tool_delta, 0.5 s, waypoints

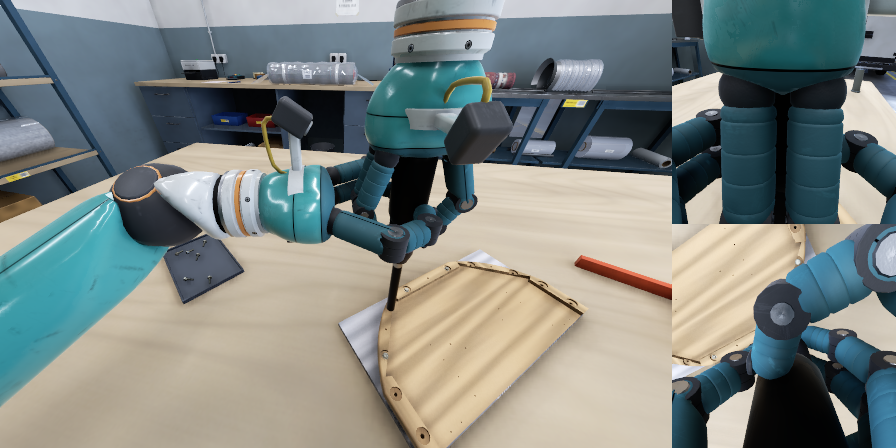R 71 146 181, 3 100 -2, -100 3 -5, 20, tips 0 -18 145, 12 19 146, -12 18 146. L 84 105 181, 100 1 5, 5 0 -100, 27, tips 0 24 129, 12 -20 130, -12 -20 131. Base. Head 12 36. Camera 298, 0 59 81, 100 0 0

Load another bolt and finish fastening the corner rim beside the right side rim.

R499499503500500500485t500513496i500485495m500491497 L498500500500500500485t500492497i500508497m500508497 B500500500 E500500
